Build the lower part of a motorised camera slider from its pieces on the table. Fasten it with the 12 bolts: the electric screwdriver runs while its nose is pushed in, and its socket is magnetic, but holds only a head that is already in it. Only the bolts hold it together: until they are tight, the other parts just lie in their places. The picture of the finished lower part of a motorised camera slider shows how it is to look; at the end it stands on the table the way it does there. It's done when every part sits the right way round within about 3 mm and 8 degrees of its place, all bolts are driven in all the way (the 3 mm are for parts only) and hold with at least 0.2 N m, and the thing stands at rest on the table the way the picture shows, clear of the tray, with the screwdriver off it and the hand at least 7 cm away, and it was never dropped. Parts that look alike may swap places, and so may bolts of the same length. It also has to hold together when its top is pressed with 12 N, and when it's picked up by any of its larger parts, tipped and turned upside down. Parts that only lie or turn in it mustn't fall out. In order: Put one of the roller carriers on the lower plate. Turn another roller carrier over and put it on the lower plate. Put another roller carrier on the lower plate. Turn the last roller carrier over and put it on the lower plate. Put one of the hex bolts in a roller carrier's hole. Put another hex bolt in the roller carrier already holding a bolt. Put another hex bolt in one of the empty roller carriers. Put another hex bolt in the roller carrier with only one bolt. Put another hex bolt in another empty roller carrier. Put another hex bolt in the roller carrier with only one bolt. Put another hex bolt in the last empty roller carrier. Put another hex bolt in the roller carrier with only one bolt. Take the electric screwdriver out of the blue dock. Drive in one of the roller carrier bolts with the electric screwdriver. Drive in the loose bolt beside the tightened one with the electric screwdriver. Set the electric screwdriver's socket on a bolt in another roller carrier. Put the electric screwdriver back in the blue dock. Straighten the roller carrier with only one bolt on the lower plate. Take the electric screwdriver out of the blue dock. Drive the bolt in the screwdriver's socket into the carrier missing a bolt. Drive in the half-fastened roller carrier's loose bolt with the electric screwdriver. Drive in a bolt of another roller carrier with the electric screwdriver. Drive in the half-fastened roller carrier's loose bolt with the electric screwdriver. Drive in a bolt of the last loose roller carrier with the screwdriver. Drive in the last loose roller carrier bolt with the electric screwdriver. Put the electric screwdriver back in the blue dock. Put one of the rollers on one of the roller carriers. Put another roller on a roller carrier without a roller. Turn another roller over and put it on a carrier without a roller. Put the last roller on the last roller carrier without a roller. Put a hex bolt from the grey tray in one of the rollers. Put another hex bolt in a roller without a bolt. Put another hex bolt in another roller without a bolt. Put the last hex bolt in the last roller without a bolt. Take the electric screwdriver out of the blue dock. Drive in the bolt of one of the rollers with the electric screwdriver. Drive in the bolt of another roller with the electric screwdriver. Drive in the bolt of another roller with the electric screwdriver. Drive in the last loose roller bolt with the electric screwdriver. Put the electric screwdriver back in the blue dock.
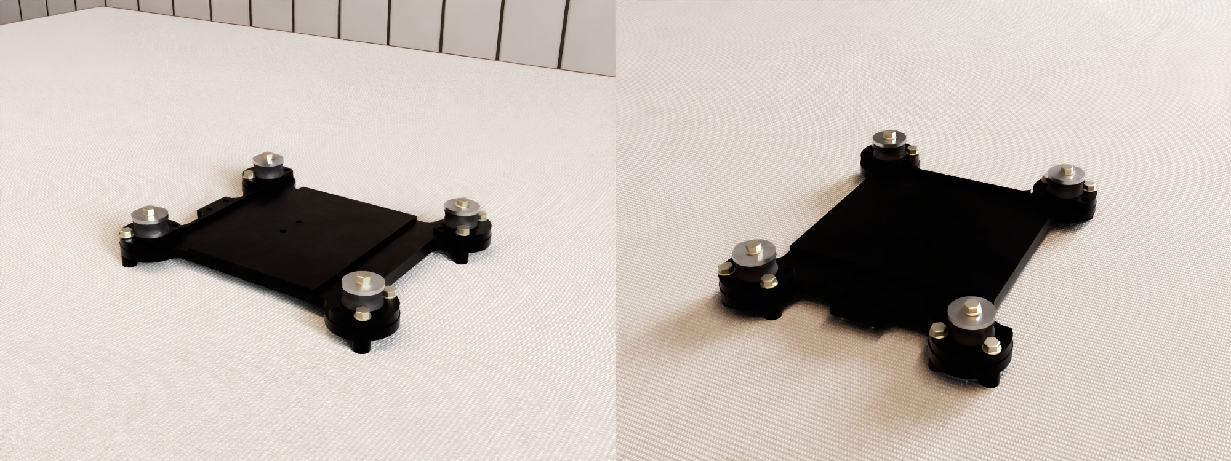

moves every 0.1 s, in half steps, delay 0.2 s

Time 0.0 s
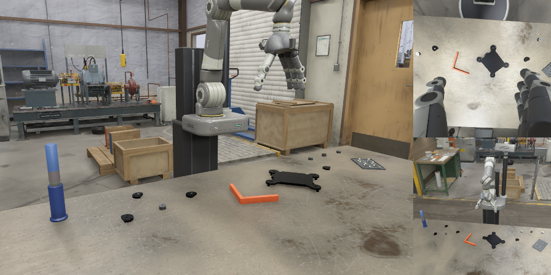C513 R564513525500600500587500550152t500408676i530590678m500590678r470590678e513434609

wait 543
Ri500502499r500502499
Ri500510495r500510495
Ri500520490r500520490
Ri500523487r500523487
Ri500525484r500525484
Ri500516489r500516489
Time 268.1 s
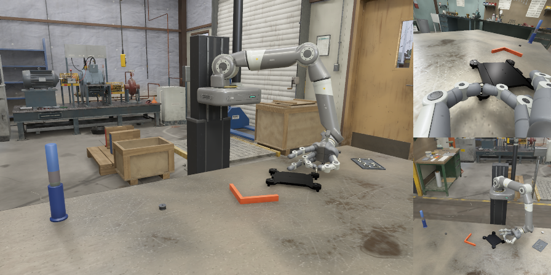C513 R610597539448529420415493553002t500486658i530606671m500511660r470605670e616484612

R498508501
Rt500503499
R500500500
hold
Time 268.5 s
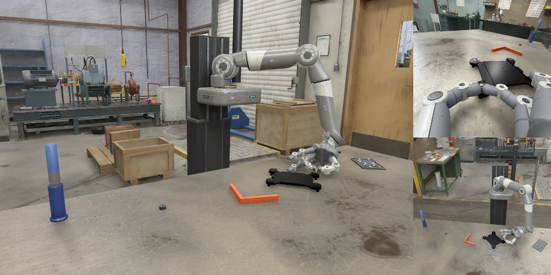C513 R610598540448529420415493553001t500486658i530606671m500511660r470605670e616486612

hold
hold
Rt500501499m500499499
Rt500499500m500501500
Rt500498500m500502500
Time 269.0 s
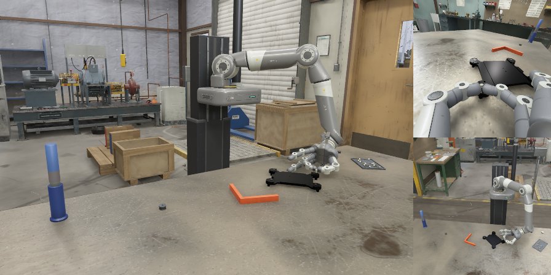C513 R610598540448529420415493553001t500486658i530606671m500511660r470605670e616486612

Rt500496500m500503500
Rt500495500i500506496m500505500r500506496
Ri500512492r500512492
Rt500498500i500513491r500513492
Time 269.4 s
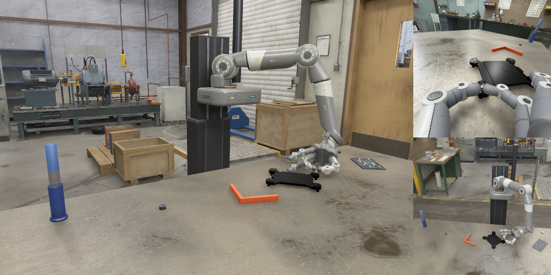C513 R610598540448529420415493553005t500484658i530606671m500513660r470605670e616486612

Ri500511492r500510493
Ri500508494r500508494
Ri500506495r500504496
hold
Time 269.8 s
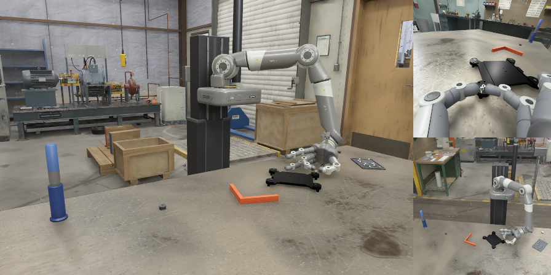C513 R610598540448529420415493553011t500481658i530620661m500516660r470620662e616486612

Rr500505496
Rr500503497
Rr500505496
Rr500502498
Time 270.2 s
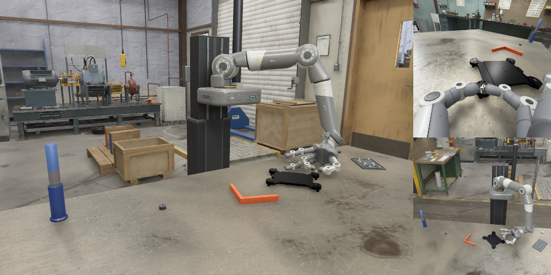C513 R610598540448529420415493553012t500481658i530624657m500516660r470622660e616486612

hold
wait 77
R500498500
R500488500
R501474502
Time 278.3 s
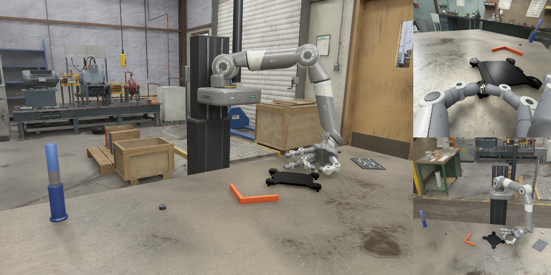C513 R610598540448529420415493553012t500481658i530624657m500516660r470624657e616486612

R515462506506506495500
R533456514514516488500
R553458523520526483500
R567466530525532477500t500502500m500498500
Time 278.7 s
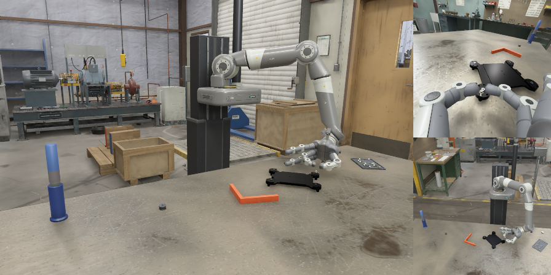C513 R613592541446533423417493555012t500481658i530624657m500516660r470625657e614477611

R572474533526534472500t500502499i500499501m500497499r500499501
R572480533526536472500t500504498i500495505m500494497r500494505
R571486534525536471500t500506497i500493506m500491496r500493506
R571492534523536468500t500500501i500501499m500501501r500501499
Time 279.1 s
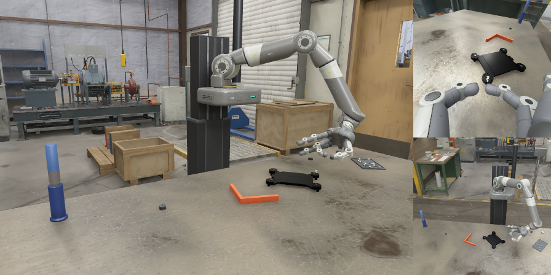C513 R625586547439553441429496570009t500482658i530624657m500515660r470624657e611470606

R571496534520534465500t500499501
R571498534519534463500
R571498534516534463500e478496461
R569500536515534461500i500501499
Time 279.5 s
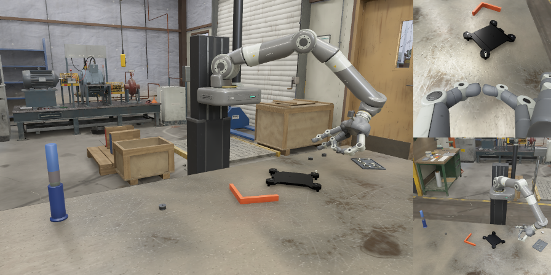C513 R641584555442575468449497586004t500485657i530622659m500512659r470622659e608470600

R568504537512534461500r500501499
R571510537510534460500
R572520539506534458500
R568530537504534458500
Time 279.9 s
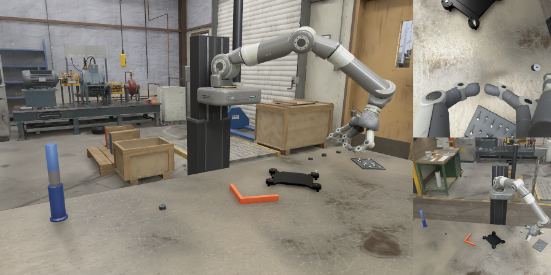C513 R657585564460591489472500596007t500484658i530624657m500514660r470624657e604469593

R562534536503530461500
R556532532500526466500
R541524523501518476500
R524514516501510483500
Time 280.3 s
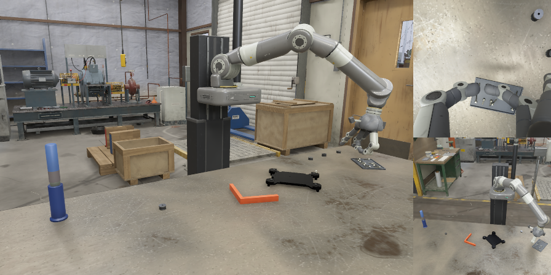C513 R675592573490599498500502600007t500484657i530624657m500514660r470625657e601468589

R508508506
hold
hold
R500500500
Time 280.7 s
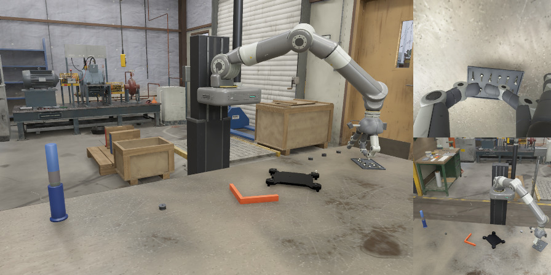C513 R680594576499600498507502600007t500484657i530624657m500514660r470625657e601467589

R500500500
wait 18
R500502500
R496512501
R493522501499502498500
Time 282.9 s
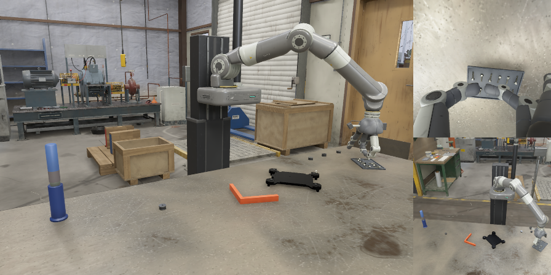C513 R680595576499600498507502600007t500484657i530624657m500514660r470625657e601468588

R492528499
R492530499500500500500
R494526500
R497520500
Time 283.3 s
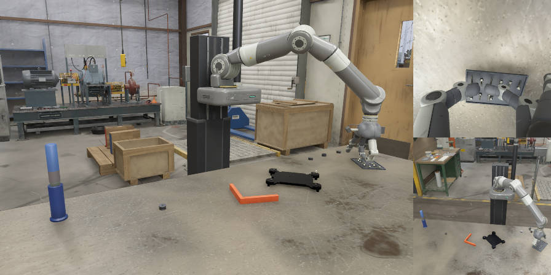C513 R678601576500600498507502600007t500484657i530624657m500514660r470625657e601470588

R497514500
R499512498
hold
hold
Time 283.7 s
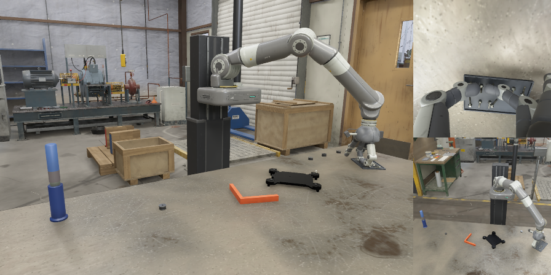C513 R678604576500600498507502600007t500484657i530624657m500514660r470625657e602472588

hold
hold
R500500500t500503500m500497500
Rt500505500m500495500
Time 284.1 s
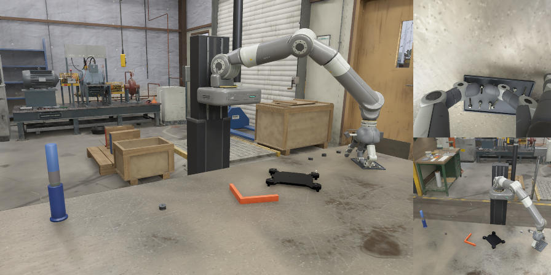C513 R678604576500600498507502600007t500484657i530624657m500514660r470625657e602473588

hold
Rt500504500m500495500
Rt500500499i500499501m500498498r500498502
Ri500495504m500498498r500495504
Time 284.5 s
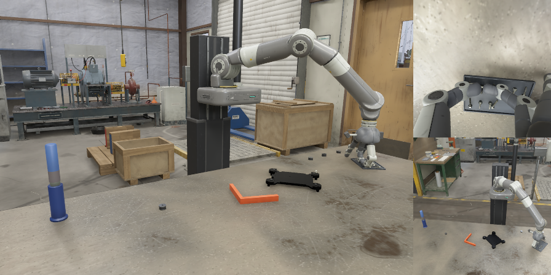C513 R678604576500600498507502600002t500487658i530624657m500512661r470625657e602473588

Ri500494505r500494505
Ri500493505r500493506
Rt500501499i500495504r500495504
Ri500496503r500496503
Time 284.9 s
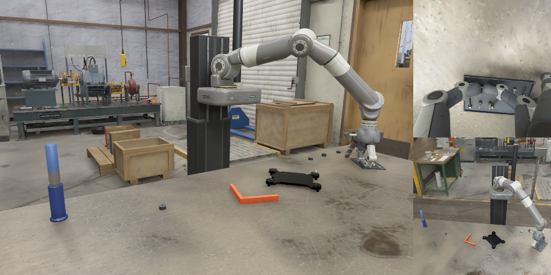C513 R678605576500600498507502600002t500486658i530620661m500511660r470620661e602473588

hold
Ri500498502
R500500500r500498501
hold
